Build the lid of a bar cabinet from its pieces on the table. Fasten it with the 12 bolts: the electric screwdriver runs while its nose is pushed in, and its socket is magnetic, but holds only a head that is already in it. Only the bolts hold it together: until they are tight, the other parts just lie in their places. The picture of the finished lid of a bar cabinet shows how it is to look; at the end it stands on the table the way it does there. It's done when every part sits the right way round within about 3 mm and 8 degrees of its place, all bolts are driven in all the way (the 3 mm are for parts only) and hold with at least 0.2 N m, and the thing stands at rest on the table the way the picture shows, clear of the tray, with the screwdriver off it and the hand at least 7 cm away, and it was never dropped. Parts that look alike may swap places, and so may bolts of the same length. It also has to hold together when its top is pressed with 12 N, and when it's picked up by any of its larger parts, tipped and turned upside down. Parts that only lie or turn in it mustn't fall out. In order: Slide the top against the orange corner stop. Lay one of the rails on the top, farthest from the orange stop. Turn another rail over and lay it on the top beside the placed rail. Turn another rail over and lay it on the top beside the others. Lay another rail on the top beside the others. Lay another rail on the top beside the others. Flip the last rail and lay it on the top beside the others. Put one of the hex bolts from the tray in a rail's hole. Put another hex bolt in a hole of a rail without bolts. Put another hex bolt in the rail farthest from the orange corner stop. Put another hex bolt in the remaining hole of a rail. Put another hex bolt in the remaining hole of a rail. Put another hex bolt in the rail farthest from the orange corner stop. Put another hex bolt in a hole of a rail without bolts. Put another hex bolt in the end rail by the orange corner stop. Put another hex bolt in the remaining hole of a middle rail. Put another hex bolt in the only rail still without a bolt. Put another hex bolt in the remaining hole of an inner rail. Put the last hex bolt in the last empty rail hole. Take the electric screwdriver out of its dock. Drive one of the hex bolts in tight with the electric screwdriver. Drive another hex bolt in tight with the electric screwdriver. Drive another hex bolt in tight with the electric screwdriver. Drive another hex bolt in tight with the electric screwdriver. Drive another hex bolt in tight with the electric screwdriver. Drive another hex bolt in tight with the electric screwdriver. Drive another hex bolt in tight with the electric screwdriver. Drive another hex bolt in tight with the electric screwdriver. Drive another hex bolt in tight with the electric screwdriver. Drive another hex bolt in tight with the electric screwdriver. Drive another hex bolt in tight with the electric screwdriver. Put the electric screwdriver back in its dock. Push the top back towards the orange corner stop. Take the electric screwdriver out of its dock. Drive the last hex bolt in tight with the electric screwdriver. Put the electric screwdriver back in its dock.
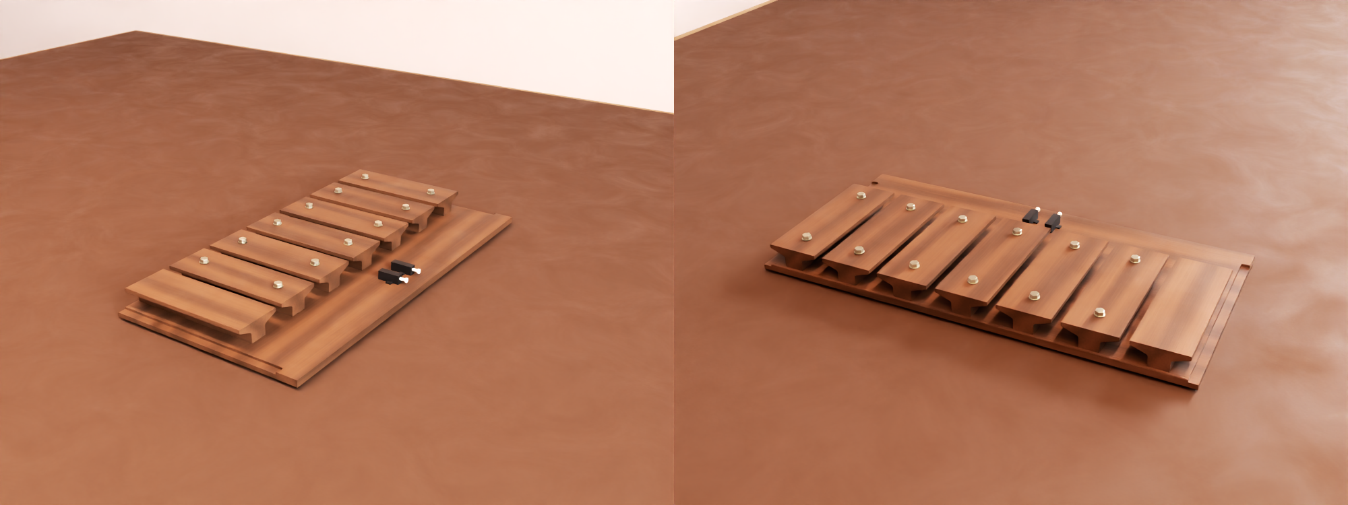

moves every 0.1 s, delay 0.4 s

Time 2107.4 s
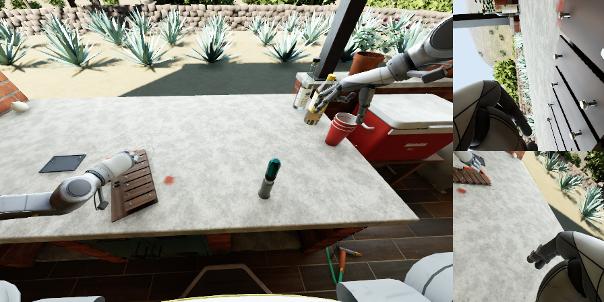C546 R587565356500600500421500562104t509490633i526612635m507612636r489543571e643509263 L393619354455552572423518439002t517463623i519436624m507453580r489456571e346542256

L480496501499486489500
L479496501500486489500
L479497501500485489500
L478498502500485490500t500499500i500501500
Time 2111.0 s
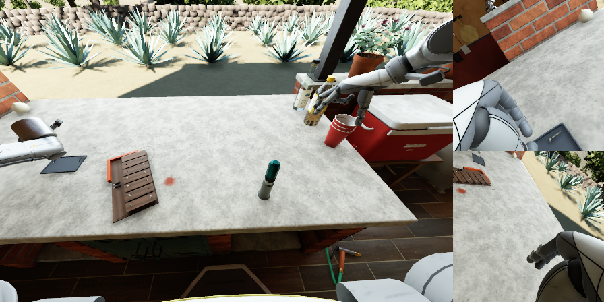C546 R587567356500600500421500562104t509490633i526612635m507612636r489543571e643510263 L301623360482598512598518505001t518462623i519437624m507453580r489456571e350547271

L500505500e503503506
hold
hold
hold
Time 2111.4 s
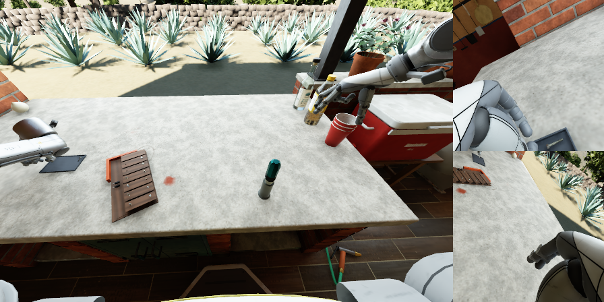C546 R587566356500600500421500562104t509490633i526612635m507612636r489543571e643509262 L295629360483598512597514522001t518462623i519437624m507453580r489456571e352553277

hold
hold
hold
L501499499
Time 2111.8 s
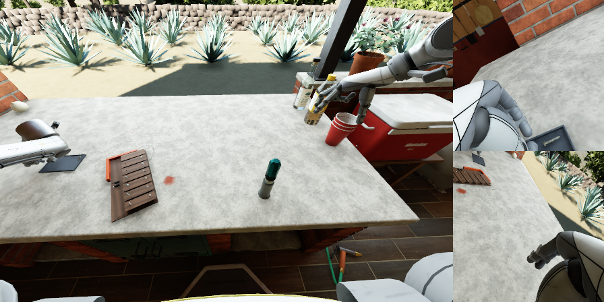C546 R587565356500600500421500562104t509490633i526612635m507612636r489543571e643509263 L295630360483598513596514522001t518462623i519437624m507453580r489456571e353552278

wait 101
L500499501
L500500505
L500503509
L500506511
L500506509500499500500
L501505504
L501503500
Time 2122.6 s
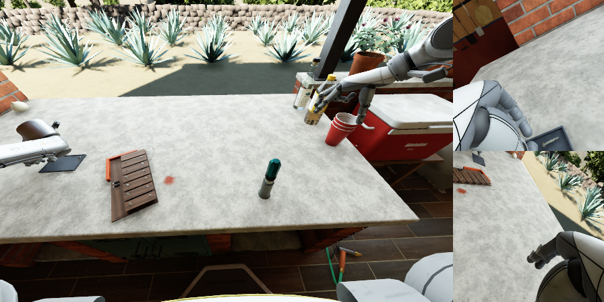C546 R587565356500600500421500562104t509490633i526612635m507612636r489543571e643509263 L295630362483598512596514522001t518462623i519437624m507453580r489456571e353553279

L500502498
L500501499
hold
L501500499
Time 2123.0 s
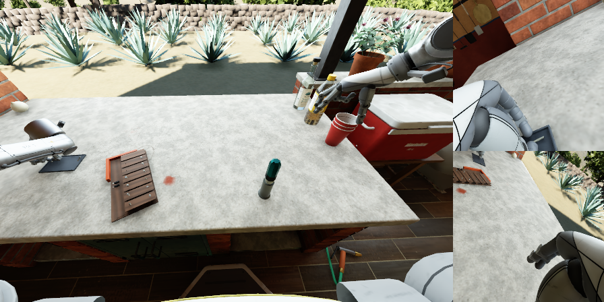C546 R587565356500600500421500562104t509490633i526612635m507612636r489543571e643509262 L295633365483598512596514523001t518462623i519437624m507453580r489456571e356557283

Lt500497500i500502500
Lt501495500i501505500
Lt501495500
Lt501495500i501505500
Lt500498499i500502499
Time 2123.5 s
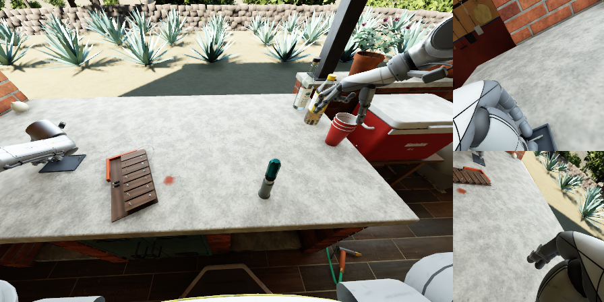C546 R587565356500600500421500561104t509490633i526612635m507612636r489543571e643509263 L294634365483598512596514523000t518461622i519437624m507453580r489456571e356558284

Lt500497499i500503498m500500497r500500498
Lr500500497
Lt500497499i500503499m500500496r500500497
Lt500497499m500500497r500500497
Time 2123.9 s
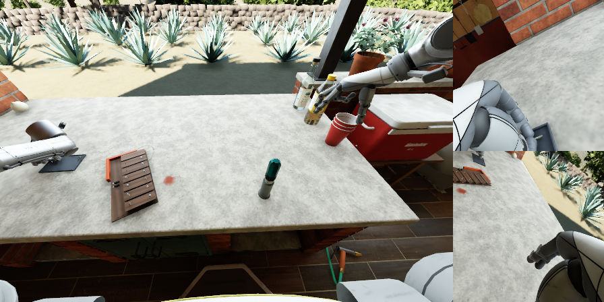C546 R587565356500600500421500562104t509490633i526612635m507612636r489543571e643509263 L294634365483598512596514523000t519456622i520442624m507453580r489456571e356558284

Lm500500497r500499497
Lm500500497
hold
Lr500500499
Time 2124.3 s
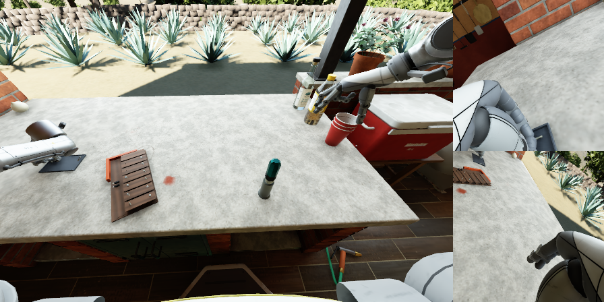C546 R587565356500600500421500561104t509490633i526612635m507612636r489543571e643509263 L294634365483598512596514523000t519455622i520443623m507453577r489456568e356558284

hold
hold
hold
hold
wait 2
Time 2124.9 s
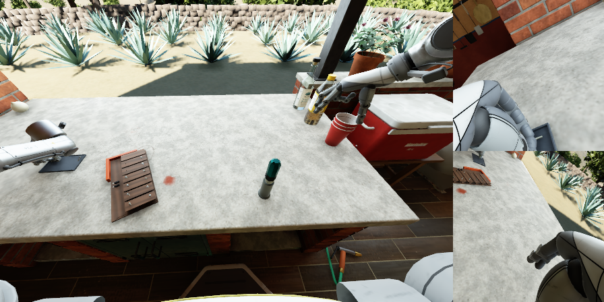C546 R587565356500600500421500562104t509490633i526612635m507612636r489543571e643509263 L294634365483598512596514523000t519455622i520443623m507453573r489455564e356558284

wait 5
Lt500496498
Lt500496498
Lt500496498
Lt500496499
Lt500496499
Lt500496499
Lt500497498
Lt500497498
Lt500497498
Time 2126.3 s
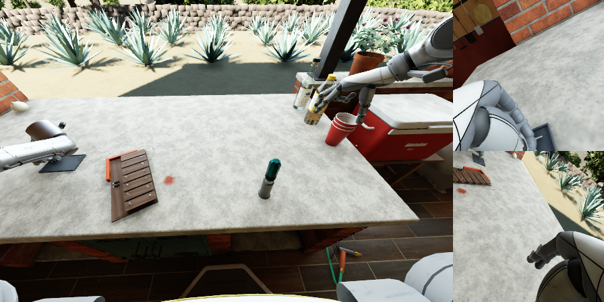C546 R587565356500600500421500562104t509490633i526612635m507612636r489543571e643509263 L294634365483598512596514523000t519455622i520443623m507453573r489455564e356558284

Lt500496499
Lt500496499i500502500
Lt500496499
Lt500496498
Lt500496498
Lt500496498
Lt500496498
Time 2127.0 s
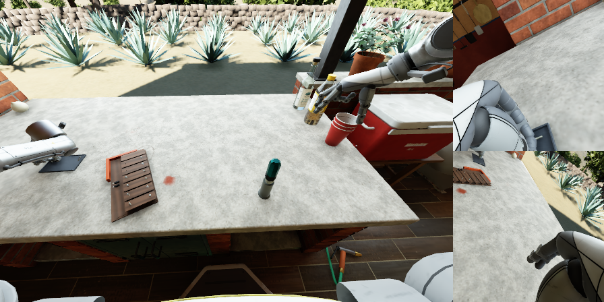C546 R587565356500600500421500562104t509490633i526612635m507612636r489543571e643509263 L294634365483598512596514523000t519455622i520443623m507453572r489455564e356558284

Lt500496498
Lt500496498
Lt500496498
Lt500496498
Lt500496498
Lt499496498
Lt499496498
Lt499496498
Lt499496498
Lt499496498
Lt499496498
Lt499496498
Lt499496498
Lt499496498
Lt499496498
Lt499496498
Lt499496498
Lt499496498
Lt499496498
Lt499496498
Lt499496498
Lt499496498
Lt499496498
Lt499496498
Lt499496498
Lt499496498
Lt499496498
Lt499496498
Lt499496498
Lt499496498
Lt499496498
Lt499496498
Lt499496498
Lt499496498
Lt499496498
Lt499496498
Lt499496498
Lt499496498
Lt499496498
Lt499496498
Lt499496498
Lt499496498
Lt499496498
Lt499496498
Lt499496498
Lt499496498
Lt499496498
Lt499496498
Lt499496498
Lt499496498
Lt499496498
Lt499496498
Lt499496498
Lt499496498
Lt499496498
Lt499496498
Lt499496498
Lt499496498
Lt499496498
L500496499t499497498i500501499
L500491500500501500500t499497498m499500501r500500501
L502484500499503501500t499497499
L506480499498505502500t499498499i500501500m500500502r500500502
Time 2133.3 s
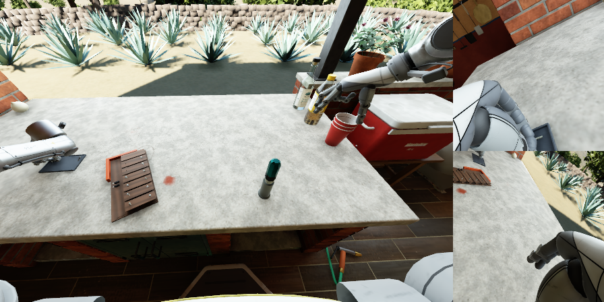C546 R587565356500600500421500562104t509490633i526612635m507612636r489543571e643509263 L294634365483598512596514523000t519455622i520444624m507453572r489455564e356558284

L511482499496509504500t499498499
L514485500494512505500t499498499
L515490500493514506500t499498499m500500501
L516492500493515506500t499498499e497490494
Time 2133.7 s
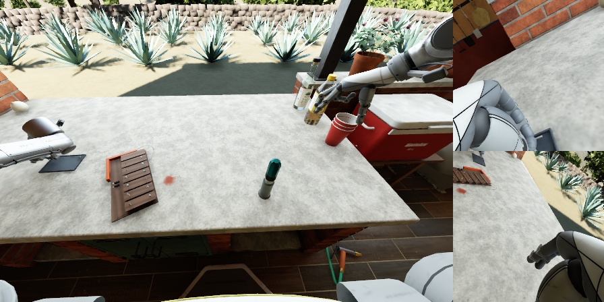C546 R587565356500600500421500562104t509490633i526612635m507612636r489543571e643509262 L295630365482598512597515520000t519455622i520443623m507453573r489455565e356555282

Re499497503 L516493499493515506500t499498499m500500501r500500501
L517494499493516506500t499498499e497492494
Re499503502 L518495499492516506500t499498499
L516493499493515506500t499499500e498492495
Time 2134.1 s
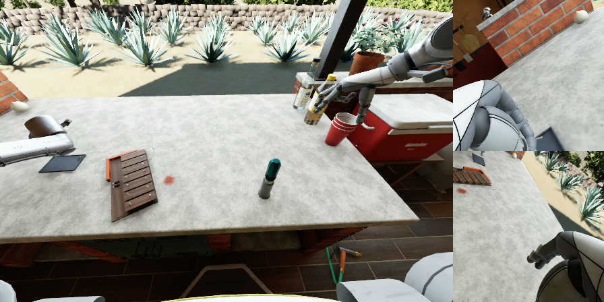C546 R587565356500600500421500561104t509490633i526612635m507612636r489543571e643509263 L300625366477597507597523503000t519455622i519443624m507453574r489455566e353550278

Re499504502 L518496499493515506500t499499500
L519492499493515506500t499499500e498492494
L520495498493516506500t499499499
L520492499493516506500t499498499
